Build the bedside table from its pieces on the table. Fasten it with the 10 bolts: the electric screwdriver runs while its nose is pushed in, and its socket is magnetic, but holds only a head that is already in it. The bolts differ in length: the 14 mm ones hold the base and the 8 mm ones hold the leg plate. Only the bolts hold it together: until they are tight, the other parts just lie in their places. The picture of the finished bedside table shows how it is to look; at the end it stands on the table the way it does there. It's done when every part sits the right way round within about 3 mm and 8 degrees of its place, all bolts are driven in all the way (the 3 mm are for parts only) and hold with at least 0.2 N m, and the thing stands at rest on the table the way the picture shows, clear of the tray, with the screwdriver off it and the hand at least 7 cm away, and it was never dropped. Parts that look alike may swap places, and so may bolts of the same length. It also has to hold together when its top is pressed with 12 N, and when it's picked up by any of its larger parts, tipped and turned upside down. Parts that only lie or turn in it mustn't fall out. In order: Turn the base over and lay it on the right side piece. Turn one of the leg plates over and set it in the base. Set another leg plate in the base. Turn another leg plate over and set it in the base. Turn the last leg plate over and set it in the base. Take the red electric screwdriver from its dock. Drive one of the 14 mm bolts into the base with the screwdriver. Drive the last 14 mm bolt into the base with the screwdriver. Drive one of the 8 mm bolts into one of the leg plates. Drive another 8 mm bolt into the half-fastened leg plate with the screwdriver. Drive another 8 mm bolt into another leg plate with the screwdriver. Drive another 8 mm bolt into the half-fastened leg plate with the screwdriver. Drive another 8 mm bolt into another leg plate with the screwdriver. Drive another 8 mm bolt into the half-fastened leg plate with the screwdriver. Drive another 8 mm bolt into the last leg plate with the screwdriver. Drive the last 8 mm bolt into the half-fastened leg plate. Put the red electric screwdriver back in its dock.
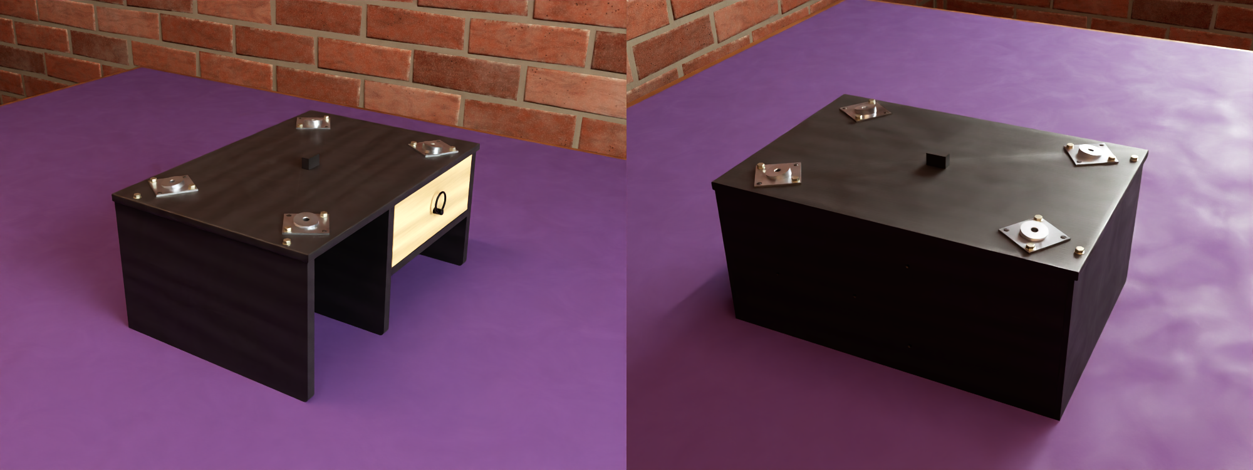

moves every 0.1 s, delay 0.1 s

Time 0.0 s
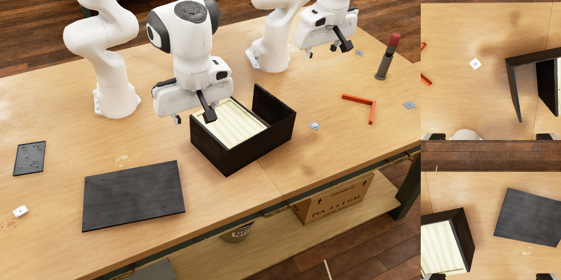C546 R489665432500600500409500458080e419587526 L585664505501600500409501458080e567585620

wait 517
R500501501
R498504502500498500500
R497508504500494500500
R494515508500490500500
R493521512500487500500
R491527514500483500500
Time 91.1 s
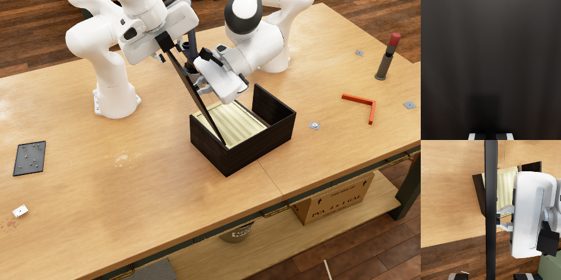C546 R474635460534593515584463539040e389587552 L488671466416537461458501591007e557594582

R476481490502508503500 L504498502
R470490489503512504500 L509499504502500498500
R470505490505516504500 L515502508504500495500
R470518490505518505500 L519507511506499491500
R471524489505518505500 L520513513508499487500
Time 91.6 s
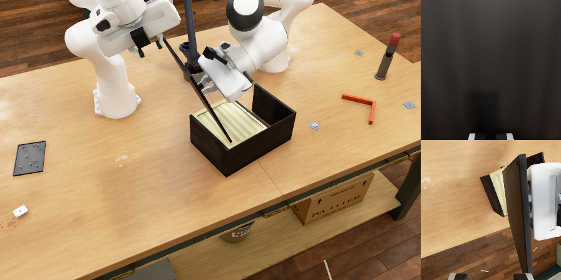C546 R461632455532594514592466519040e389588554 L493672469418543462458499591007e558593584

R472526489505518505500 L518516514509499485500
R472527490504518505510 L518516514510499484500
R472526491504518505500 L517516515510498484500
R472525490504518505500 L518516515509498484500
R472526489504518505500 L518517515508498484500
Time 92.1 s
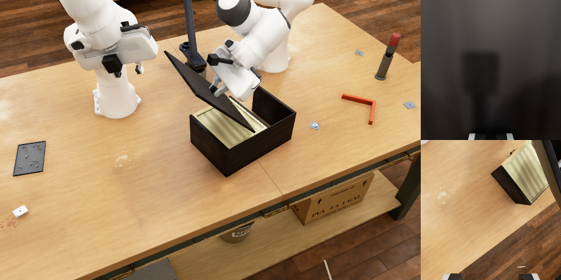C546 R446646450528595512596474485050e390588556 L502680476434569469454495589007e560591589

R473527490503518505500 L519516514509498484500
R472527491503519505500 L518517514509498484500
R472527492503519505500 L519517514509497484500
R471527492503518505500 L519517514509497485500
R471526491503518505500 L519515514509498485500
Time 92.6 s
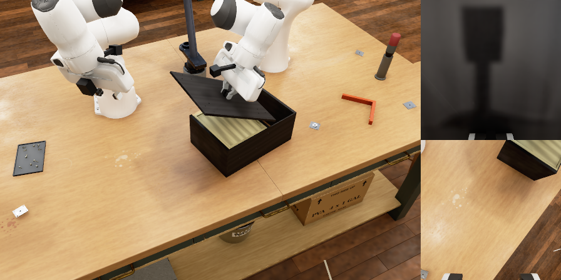C546 R432660445523597510587484452050e393587555 L512689484458588480448495585007e561589592

R472526490503519505500 L519515515509498484500
R473525489503519504500 L519515515508498484500
R473525490502518504500 L519516515508498484500
R472526490502518505500 L520516515508497484500
R472527490502519505500 L517519513507497485500
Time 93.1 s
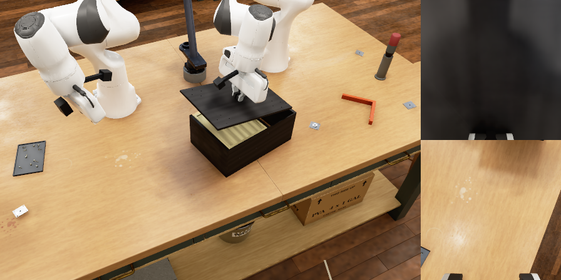C546 R417673440519598509566494426050e396586550 L523697491485599492443498582007e561589593

R472526489502519504500 L513524510506498488500
R472526489502519504500 L508525507504499492500
R472526490501519504500 L503520503502500496500
R471526491501519504500 L500512501
R471525491501518504500 L500507500
